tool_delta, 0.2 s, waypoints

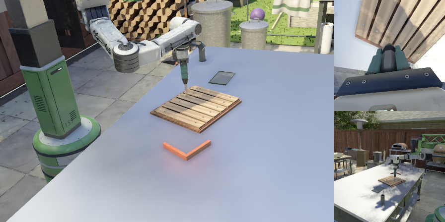R 13 658 1468, 0 100 0, -7 0 -100, 31. Base. Camera 1559, -5 50 87, 99 10 0

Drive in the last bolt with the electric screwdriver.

R500500504500500500469 B500500500
